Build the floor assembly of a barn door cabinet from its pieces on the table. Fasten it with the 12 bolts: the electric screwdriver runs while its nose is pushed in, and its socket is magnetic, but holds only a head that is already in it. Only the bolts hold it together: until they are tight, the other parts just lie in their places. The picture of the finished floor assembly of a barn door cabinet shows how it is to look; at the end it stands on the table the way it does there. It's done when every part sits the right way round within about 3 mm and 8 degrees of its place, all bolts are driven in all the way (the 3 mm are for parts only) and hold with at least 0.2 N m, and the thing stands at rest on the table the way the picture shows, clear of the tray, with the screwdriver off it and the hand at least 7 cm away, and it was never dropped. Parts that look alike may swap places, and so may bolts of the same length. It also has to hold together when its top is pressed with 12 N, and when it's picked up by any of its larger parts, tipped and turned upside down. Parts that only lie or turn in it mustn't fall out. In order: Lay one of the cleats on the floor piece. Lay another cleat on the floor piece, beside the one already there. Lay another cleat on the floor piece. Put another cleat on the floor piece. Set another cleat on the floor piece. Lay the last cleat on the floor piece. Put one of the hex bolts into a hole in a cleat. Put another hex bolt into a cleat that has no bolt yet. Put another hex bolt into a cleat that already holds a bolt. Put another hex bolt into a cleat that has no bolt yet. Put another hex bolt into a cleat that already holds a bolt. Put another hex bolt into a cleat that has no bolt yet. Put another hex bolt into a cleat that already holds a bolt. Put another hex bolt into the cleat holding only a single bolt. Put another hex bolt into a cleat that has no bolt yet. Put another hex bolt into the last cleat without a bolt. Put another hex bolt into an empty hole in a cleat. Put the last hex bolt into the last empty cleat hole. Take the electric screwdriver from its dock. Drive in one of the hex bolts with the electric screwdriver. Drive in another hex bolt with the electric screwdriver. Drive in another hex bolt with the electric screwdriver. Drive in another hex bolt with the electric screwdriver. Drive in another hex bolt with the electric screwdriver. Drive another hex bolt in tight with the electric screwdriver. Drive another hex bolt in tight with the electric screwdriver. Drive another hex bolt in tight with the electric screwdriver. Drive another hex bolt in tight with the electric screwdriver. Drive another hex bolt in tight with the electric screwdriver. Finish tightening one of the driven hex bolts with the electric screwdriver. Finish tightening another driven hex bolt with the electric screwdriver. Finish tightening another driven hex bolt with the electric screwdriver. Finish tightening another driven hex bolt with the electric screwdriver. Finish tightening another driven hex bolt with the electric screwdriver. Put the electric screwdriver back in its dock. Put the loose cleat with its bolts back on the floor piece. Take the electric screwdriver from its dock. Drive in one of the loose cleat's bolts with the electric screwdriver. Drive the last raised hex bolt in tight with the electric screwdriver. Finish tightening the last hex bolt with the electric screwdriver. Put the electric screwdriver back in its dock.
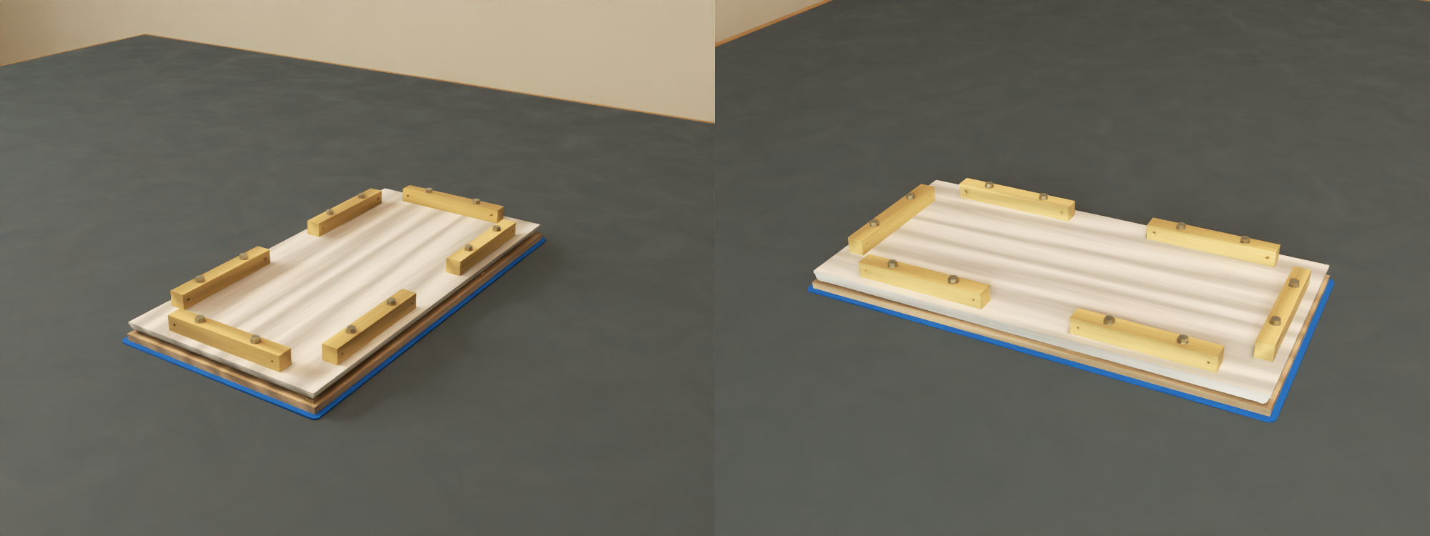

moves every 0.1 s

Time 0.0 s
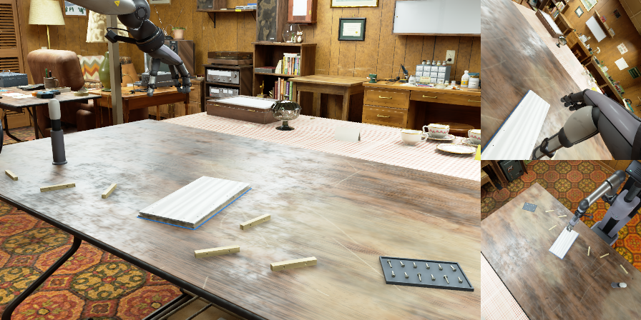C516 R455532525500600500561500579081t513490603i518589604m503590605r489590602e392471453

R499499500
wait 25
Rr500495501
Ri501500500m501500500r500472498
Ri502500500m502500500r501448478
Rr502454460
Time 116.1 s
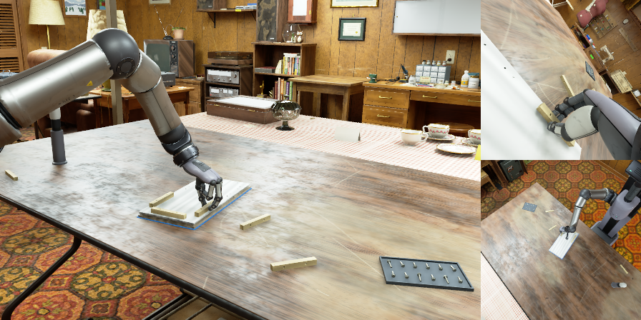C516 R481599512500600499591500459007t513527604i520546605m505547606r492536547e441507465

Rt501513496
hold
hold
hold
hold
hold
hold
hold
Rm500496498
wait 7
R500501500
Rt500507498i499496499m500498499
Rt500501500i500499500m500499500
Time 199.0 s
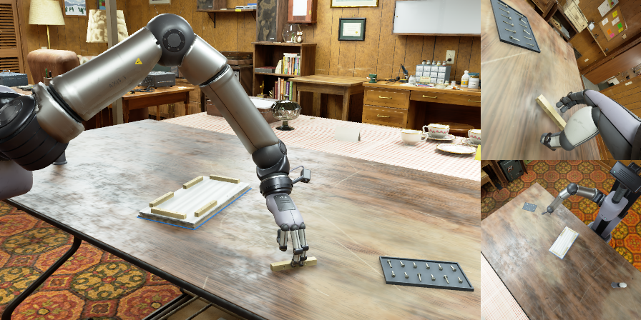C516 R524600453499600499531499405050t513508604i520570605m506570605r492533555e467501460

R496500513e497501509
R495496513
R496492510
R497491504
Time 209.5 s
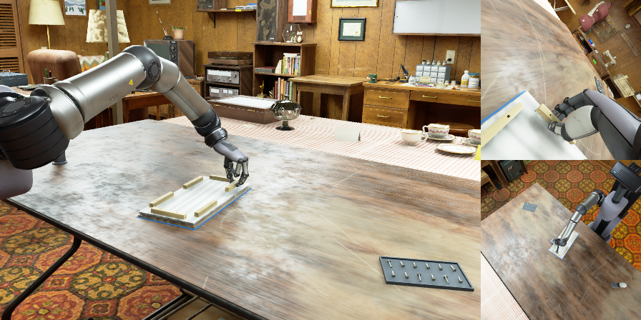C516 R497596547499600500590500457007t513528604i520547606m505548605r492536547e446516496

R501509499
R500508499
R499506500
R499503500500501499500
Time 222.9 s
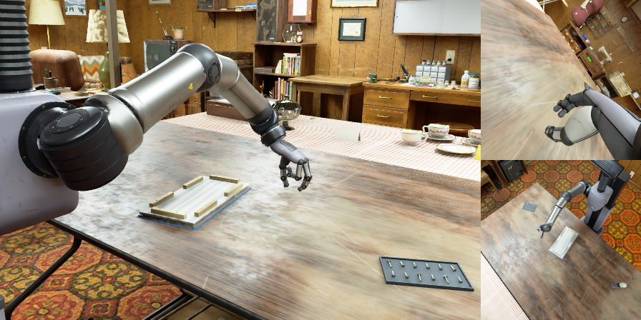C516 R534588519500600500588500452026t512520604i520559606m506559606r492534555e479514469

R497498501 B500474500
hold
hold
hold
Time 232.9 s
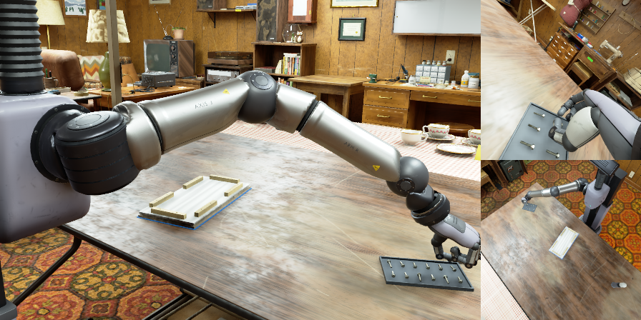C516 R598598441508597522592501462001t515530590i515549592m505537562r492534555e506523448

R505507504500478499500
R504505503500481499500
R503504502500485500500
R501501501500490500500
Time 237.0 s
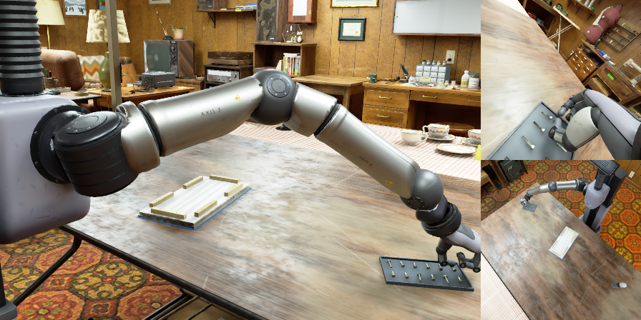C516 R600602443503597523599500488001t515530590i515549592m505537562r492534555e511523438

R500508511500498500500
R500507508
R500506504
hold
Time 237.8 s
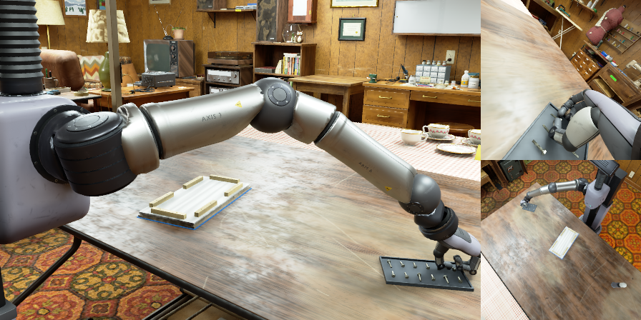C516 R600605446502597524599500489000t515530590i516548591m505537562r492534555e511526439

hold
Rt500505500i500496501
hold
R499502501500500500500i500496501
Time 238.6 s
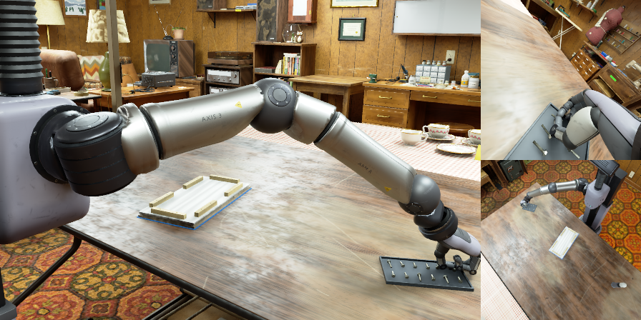C516 R600605447503597524599500489000t514533590i516544591m505537562r492534555e511526439

Rt500502499i500499500m500500498
Ri500500501
Rm500500499r500500499
hold
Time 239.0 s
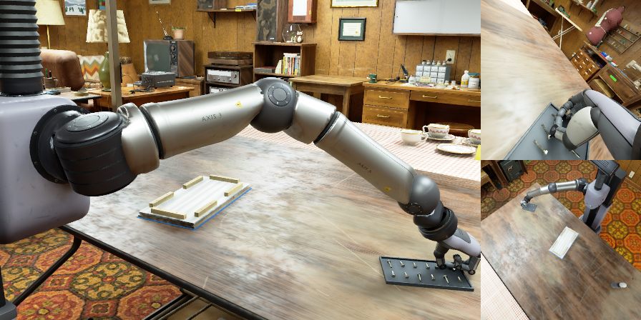C516 R600605447503597524599500489000t514533590i516545591m505537560r492534553e511526439

R499501500
R499500500i500499500
R499498500500499500500
R498494501499495500500
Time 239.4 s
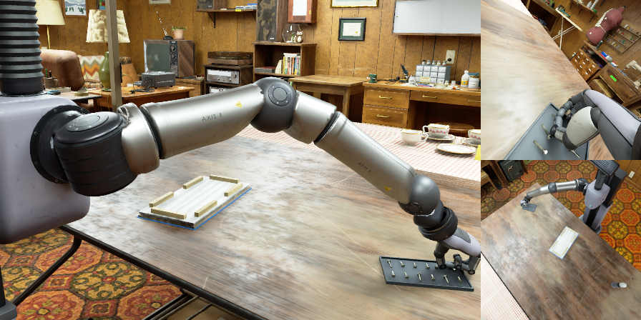C516 R600605447503597524599500489000t514533590i516545591m505537559r492534553e511526439

R497491501497491500500
R496489502495486500500
R494490503493481500500
R492491505493478500500
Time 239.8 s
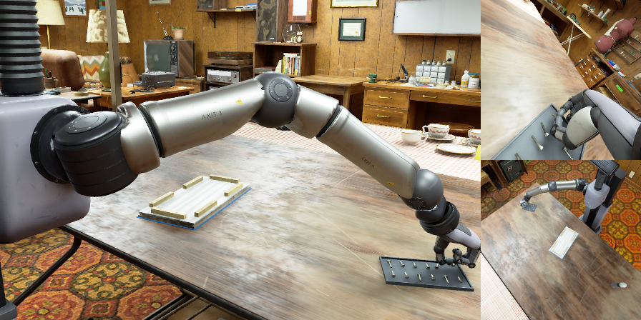C516 R599602447499598519600500505000t514533590i516545592m505537559r492534553e512523437

R489491507492476500500
R485491509492476499500e499487496
R482491510492476498500
R477491513492476498500
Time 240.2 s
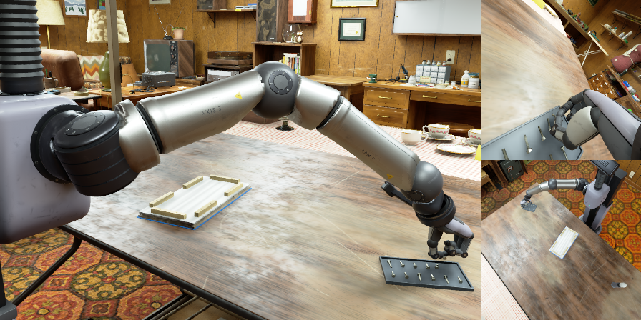C516 R595600449497600509595500530000t514533590i516545592m505537559r492534553e511519435

R473491514492475497500
R470491516492475497500
R466491518492476496500t501501500
R462492520492476495500e488470495
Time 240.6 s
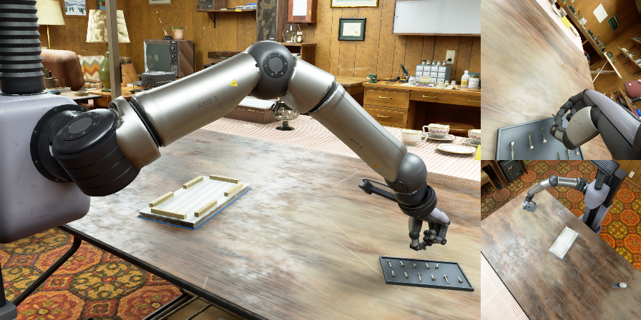C516 R586598454499600500584501554000t515533590i516545592m505537559r492534553e509511434

R457492522492476495500
R453492524492476494500
R450492525493477494500
R447493526493477493500
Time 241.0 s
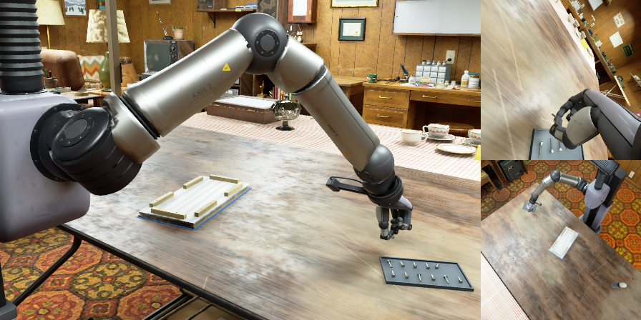C516 R574596460506600493570501571000t515533590i516545592m505537559r492534553e505501430

R445494527493478493500
R442494528494479492500
R440494529494480492500
R439493529495482492500
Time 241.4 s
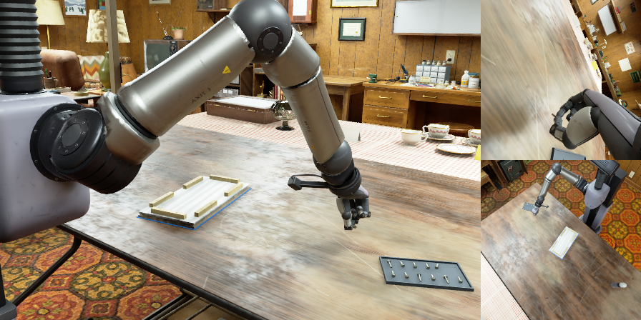C516 R555594470517598488550502586000t515534590i516545592m505537559r492534553e505496417

R439493528495483491500e505505470
R439494528496485491500i500498499
R440495528497486491500
R439496528497487491500e501502507
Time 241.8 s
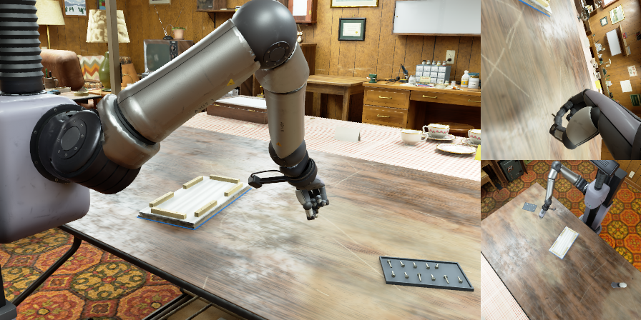C516 R537593478529595487536502593000t515533590i516544591m505537559r492534553e506497410

R438496529497488491500t499501499
R438497528497489491500
R439497526497490491500e493496533
R439498525497491490500
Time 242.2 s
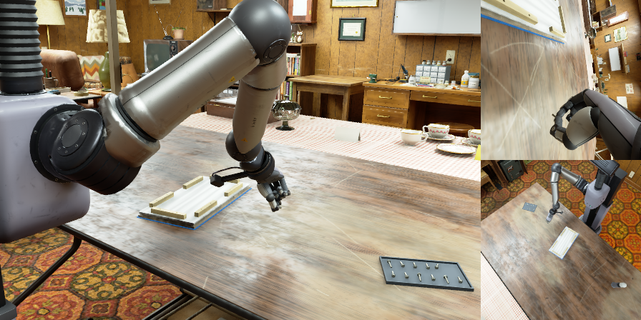C516 R521592486538592488526502597000t514533590i516544591m505537559r492534553e505496417

R438499525498492490500t500501500
R438500526498493489500e479496552
R438500526498494489500
R438501526498495487500
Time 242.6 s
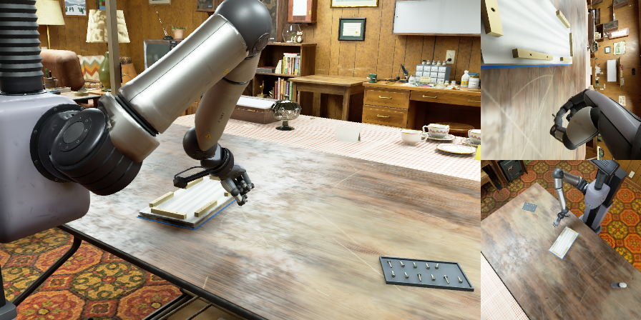C516 R501591495551585489518502598000t514533590i516544591m505537559r492534553e499495432

R438501526497496486500e458502563
R442504524497498484500
R448506522497499483500
R460507516498500484500
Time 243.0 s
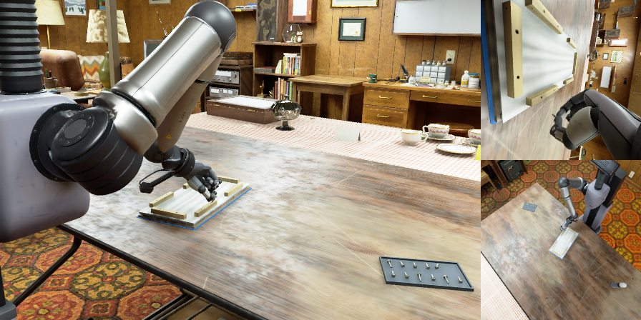C516 R484592503565575487516503599000t514533591i516544591m505537559r492534553e486496452

R472505511498500487500
R484503505499500492500
hold
R497500500500500498500
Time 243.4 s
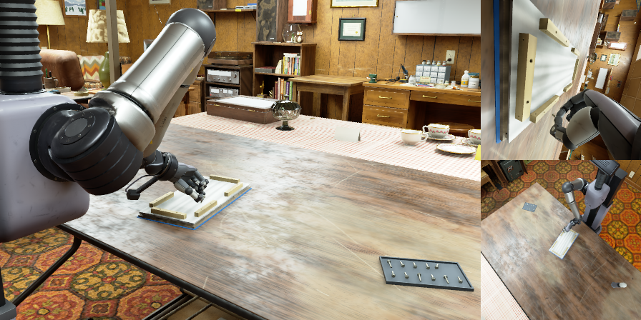C516 R479593505572569486516503599000t514533591i516544591m505537559r492534553e477499460

hold
hold
hold
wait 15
Rt501501499
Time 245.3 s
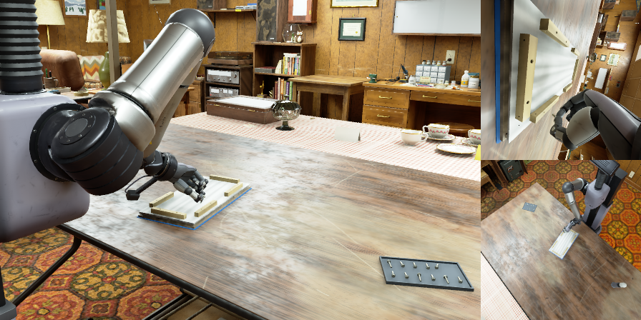C516 R479593505572568486516503599000t514533591i516544591m505537559r492534553e476499461

hold
hold
hold
hold
hold
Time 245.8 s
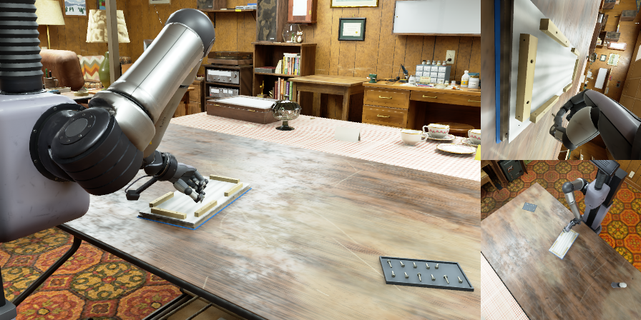C516 R479593505572568486516503599000t515533590i516544591m505537559r492534553e476499461

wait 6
R499500500499500497500
R499501500498500491500
R498503500497501484500e481514518
R497504499497501478500e483524522
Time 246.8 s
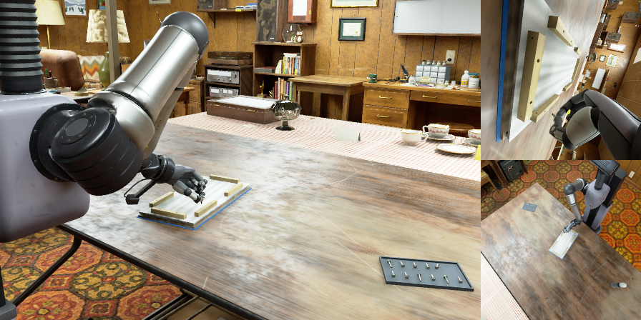C516 R479593505578560485517503599000t515533590i516544591m505537559r492534553e473500463

R497504499497501476500e488532523
R497504499496501476500e490535522
R497503500497501479500t499501500e492530518
hold
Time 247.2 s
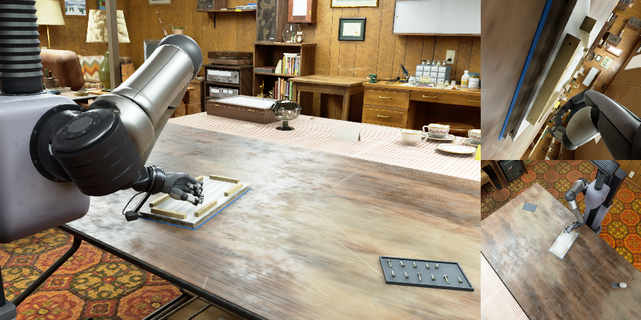C516 R479594505590539482519503598000t515533590i516544591m505537559r492534553e470510470

hold
hold
hold
hold
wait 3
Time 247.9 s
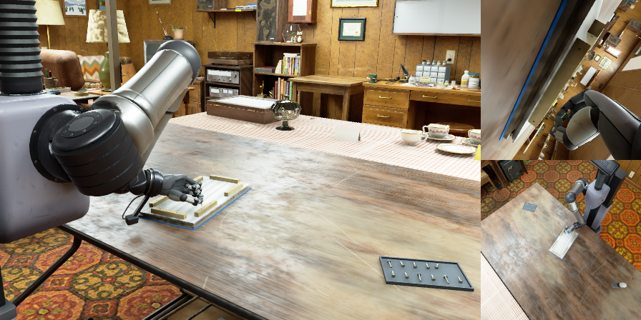C516 R478594505592536482519502598000t514533591i516544591m505537559r492534553e469512471

hold
hold
hold
Rt501502499
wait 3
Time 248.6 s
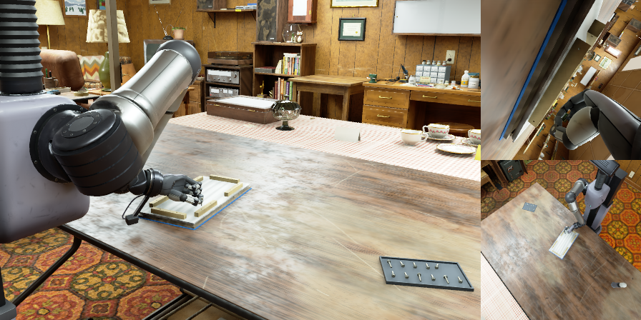C516 R478594505592536482519502598000t515533591i516544591m505537559r492534553e469512471

Rt500501499
hold
hold
hold
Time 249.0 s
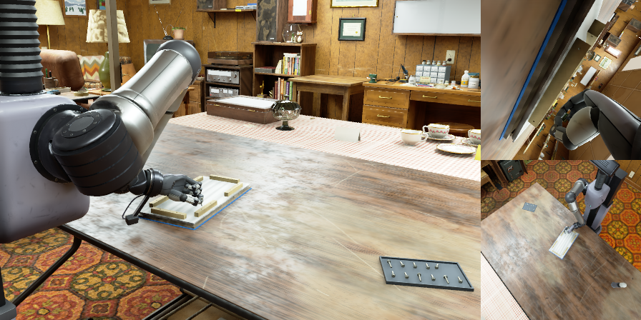C516 R478594505592536482519502598000t515533590i516544591m505537559r492534553e469512471

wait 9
R500501500
hold
R500503499
R500504499
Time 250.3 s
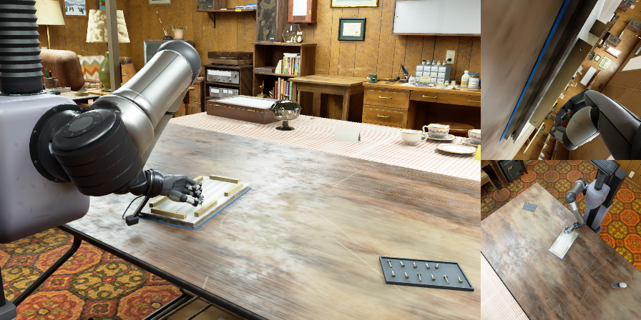C516 R479595505592535482519502598000t515533590i516544591m505537559r492534553e469513471

R500505499
R500505500
R500504500
R500504500e505507501
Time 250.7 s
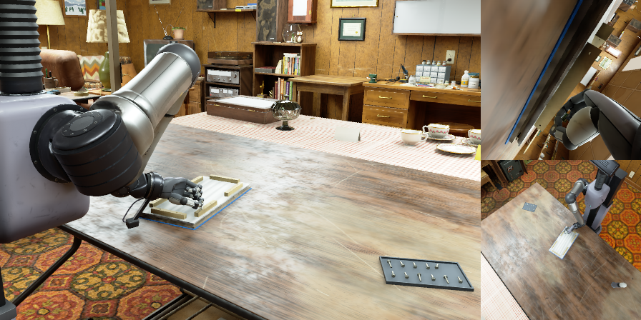C516 R479596504592535482519502598000t515533590i516544591m505537559r492534553e469514472

R500503500
hold
hold
hold
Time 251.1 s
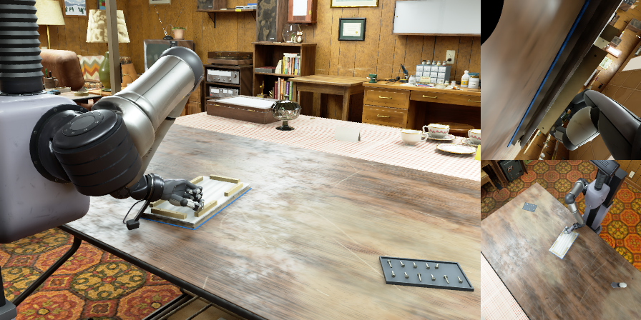C516 R479597505592535481519502598000t515533590i516544591m505537559r492534553e470515472

hold
hold
hold
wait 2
Rt500501500i500499500
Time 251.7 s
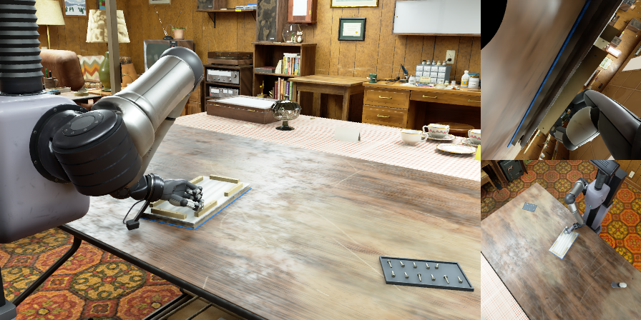C516 R479597505592535482519502598000t515533590i516544591m505537559r492534553e470515472

Rt500501500i500499500
Rt500499500i500501500
Rt500497500i500503500
Rt500495500i499504500
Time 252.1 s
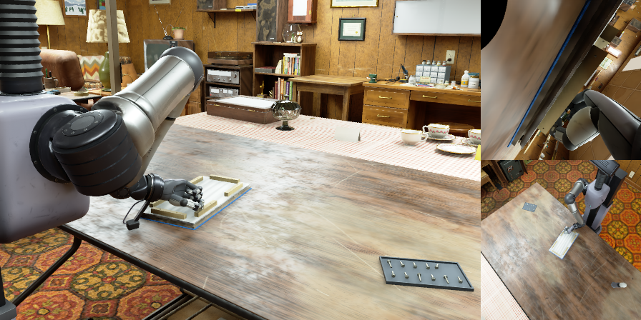C516 R479597505592535482519502598000t515532591i516545591m505537559r492534553e470515472

Rt500497500i499505500m500500501r500500501
Rm500500502r500500502
hold
Ri500501500m500500502r500500502
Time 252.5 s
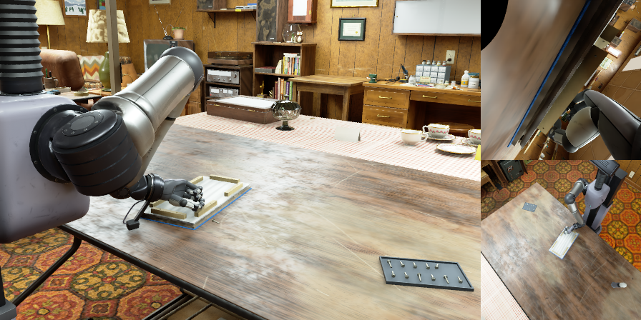C516 R479597505592535482519502598002t515529591i515550591m506537561r492534555e470515472

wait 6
R499499500
R497496500500500502500
R495493500501500505500
R494487500501500511500
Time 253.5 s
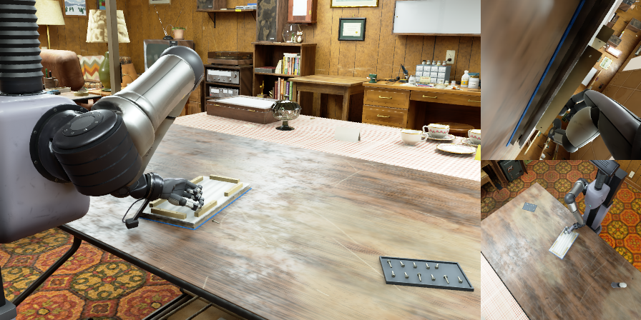C516 R478596505591537482519502598002t515529591i515550591m506537562r492534555e471515472

R493482500502500516500
R495480500503500520500
R497481500504499523500
R499486500505498524500e540483469
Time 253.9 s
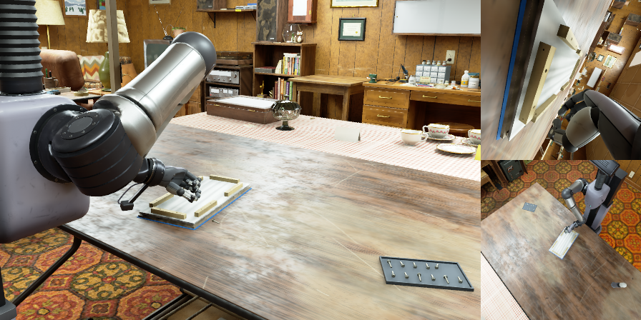C516 R476592505582554483518503598002t515529591i515550591m506537562r492534555e478508465

R501490500505498525500
R501495499505497524500
R501497499505498522500
R500498499505498518500
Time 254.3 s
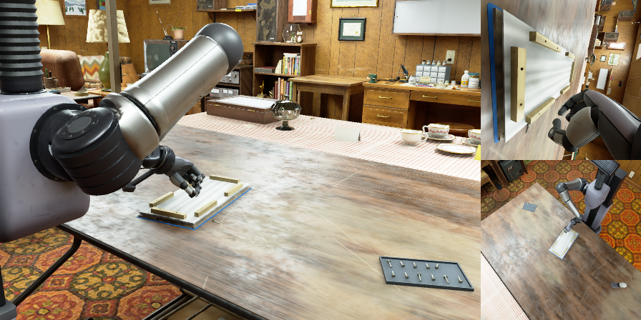C516 R476590505566574489515502599002t515529591i515550591m506537562r492534555e490505455

R500498500504499513500
hold
hold
hold
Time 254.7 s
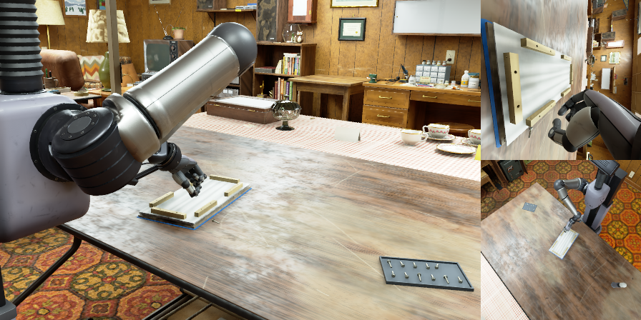C516 R476590505557582492514500599002t515529591i515550591m506537562r492534555e495505451

hold
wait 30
R500498499500501501500t500502499i500499499
R500495499500502503500t501505498i501496498m500500499r500500499
R502491499501505506500t501508496i501493497m500500497r500500497
